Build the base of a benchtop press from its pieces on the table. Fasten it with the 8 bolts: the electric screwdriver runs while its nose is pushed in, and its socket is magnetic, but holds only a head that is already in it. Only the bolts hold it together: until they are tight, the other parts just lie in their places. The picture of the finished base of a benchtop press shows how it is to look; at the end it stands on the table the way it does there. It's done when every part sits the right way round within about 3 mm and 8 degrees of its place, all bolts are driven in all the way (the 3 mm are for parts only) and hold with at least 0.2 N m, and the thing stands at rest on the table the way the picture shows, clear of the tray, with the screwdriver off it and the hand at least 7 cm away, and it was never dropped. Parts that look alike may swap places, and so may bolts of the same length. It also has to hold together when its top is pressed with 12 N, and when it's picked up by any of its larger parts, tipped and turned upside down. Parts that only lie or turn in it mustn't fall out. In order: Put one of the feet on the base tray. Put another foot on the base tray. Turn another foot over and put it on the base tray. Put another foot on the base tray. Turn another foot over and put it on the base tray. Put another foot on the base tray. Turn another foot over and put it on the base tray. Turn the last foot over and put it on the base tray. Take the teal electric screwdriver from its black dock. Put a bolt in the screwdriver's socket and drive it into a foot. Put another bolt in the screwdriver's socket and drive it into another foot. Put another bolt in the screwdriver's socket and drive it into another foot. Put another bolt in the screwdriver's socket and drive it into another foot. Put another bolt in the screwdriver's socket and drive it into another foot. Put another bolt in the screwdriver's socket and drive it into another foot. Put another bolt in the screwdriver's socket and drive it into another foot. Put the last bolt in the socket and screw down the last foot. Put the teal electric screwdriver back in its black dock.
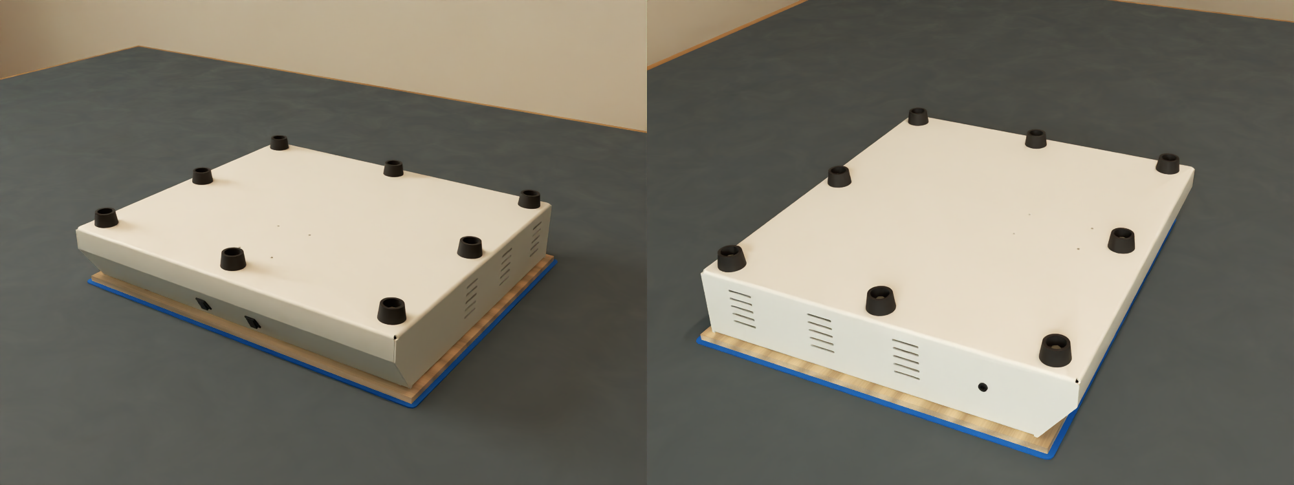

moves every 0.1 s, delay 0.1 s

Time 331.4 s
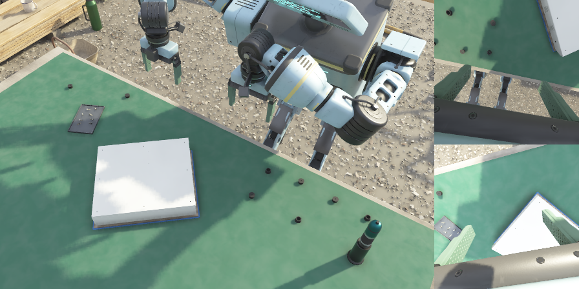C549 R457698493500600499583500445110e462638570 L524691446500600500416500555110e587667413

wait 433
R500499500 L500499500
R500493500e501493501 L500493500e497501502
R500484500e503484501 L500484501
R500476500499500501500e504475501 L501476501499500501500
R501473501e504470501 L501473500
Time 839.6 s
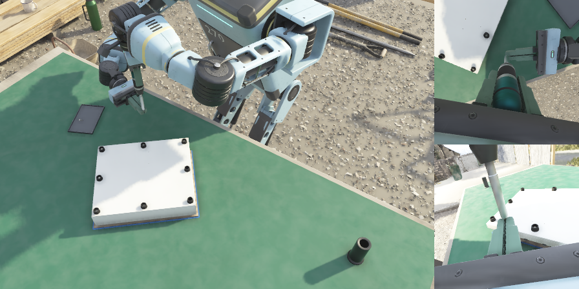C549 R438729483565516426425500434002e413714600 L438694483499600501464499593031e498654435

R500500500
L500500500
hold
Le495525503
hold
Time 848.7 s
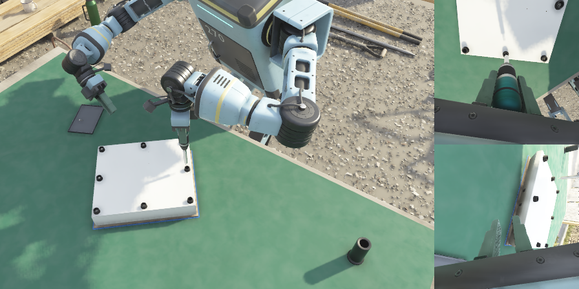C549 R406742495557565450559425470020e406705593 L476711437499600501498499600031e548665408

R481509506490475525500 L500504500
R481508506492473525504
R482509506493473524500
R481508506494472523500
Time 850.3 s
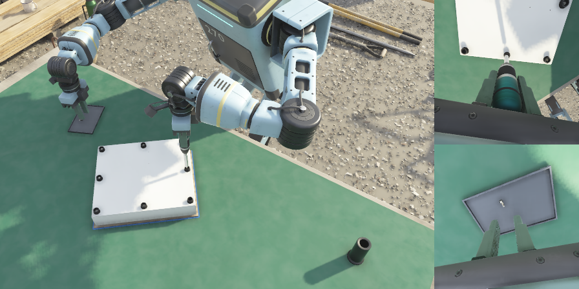C549 R375756506507600498518501598024e399693578 L476713437499600501498499600031e548665408

hold
hold
hold
hold
hold
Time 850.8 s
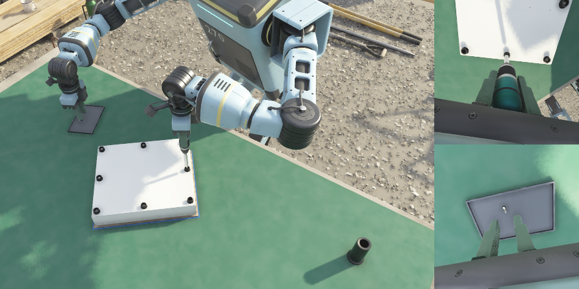C549 R374756507504600499512500599024e399693578 L476713437499600501498499600031e548665408

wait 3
L500502500
L501505501
L501504501
hold
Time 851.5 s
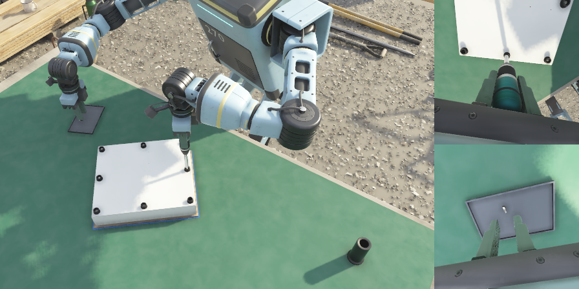C549 R374756507504600499512500599024e399693578 L476714437499600501498499600031e549666408

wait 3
L500500500
L500500499
hold
L500500500
L499500502
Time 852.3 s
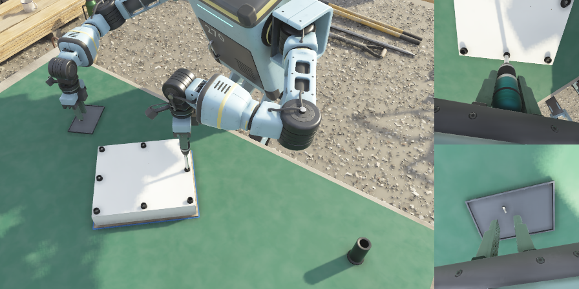C549 R374756507504600499512500599024e399693578 L476714437499600501498499600031e549666408

L498501502
hold
L501500500
hold
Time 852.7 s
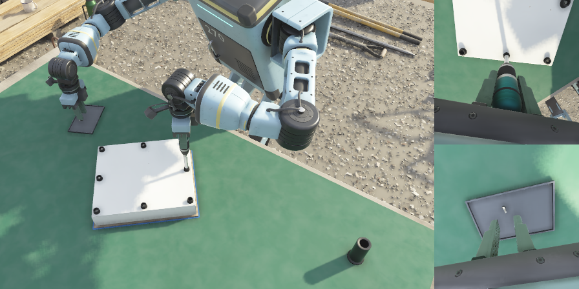C549 R374756507504600499512500599024e399693578 L476715438499600501498499600031e548666408

L503500500
hold
L500500500
L498500499
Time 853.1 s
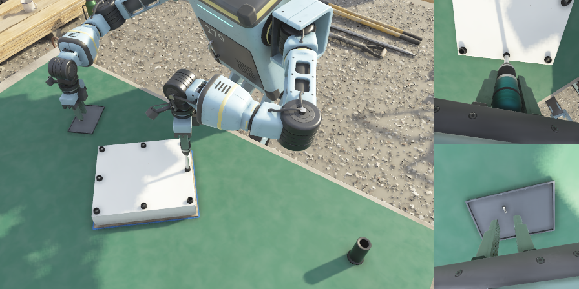C549 R374756507504600499512500599024e399693578 L477715437499600501498499600031e549666408

L498500498
L499500498
L500500500
L501500502
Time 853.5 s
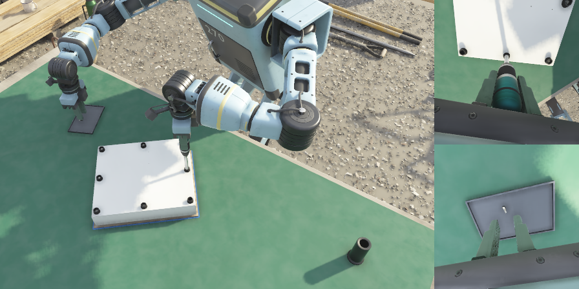C549 R374756507504600499512500599024e399693578 L476716437499600501498499600031e549666408

hold
hold
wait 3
L500500499
L501500498
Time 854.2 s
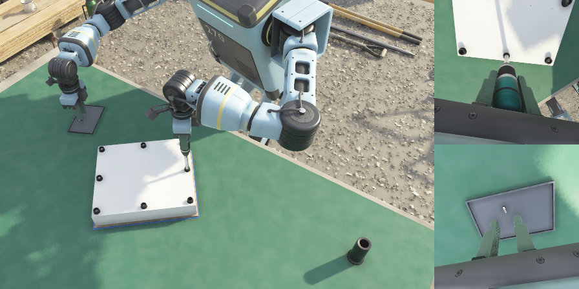C549 R374756507504600499512500599024e399693578 L476716437499600501498499600031e549667408

L501501499
L499501500
L498500500
L497500499
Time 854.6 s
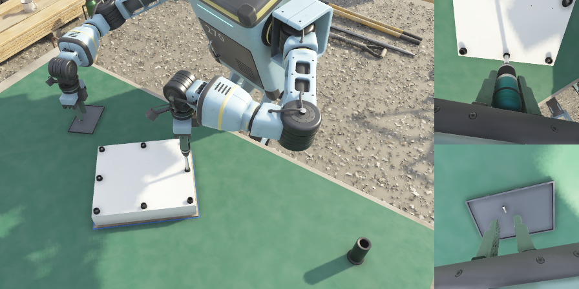C549 R374756507504600499512500599024e399693578 L476716437499600501498499600031e548667408

hold
L501500501
L502500502
L501500503
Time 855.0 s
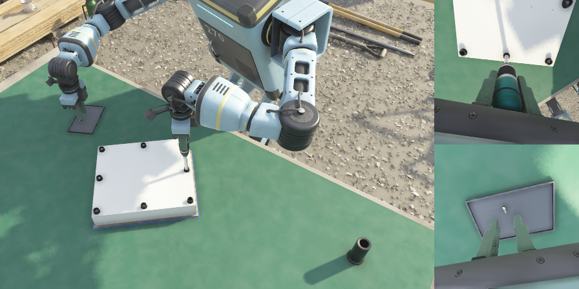C549 R374756507504600499512500599024e399693578 L476716437499600501498499600031e549667408

L500500501
L500500499
L501500498
L502500498
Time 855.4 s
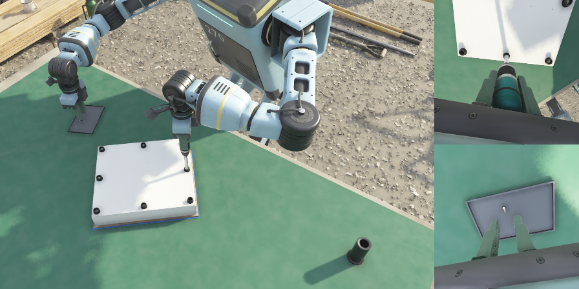C549 R374756507504600499512500599024e399693578 L476716437499600501498499600031e549667408

L501500499
L499500500
hold
hold
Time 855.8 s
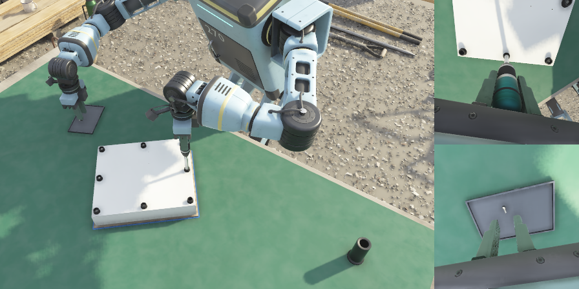C549 R374756507504600499512500599024e399693578 L476716437499600501498499600031e549667408

L500500500
hold
Le497536505
hold
hold
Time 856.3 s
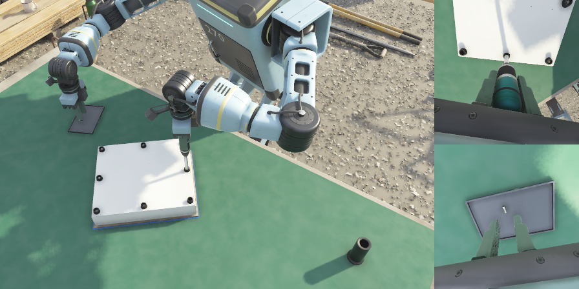C549 R374756507504600499512500599024e399693578 L476716437499600501498499600031e548676410

L500503500
L500503500
hold
hold
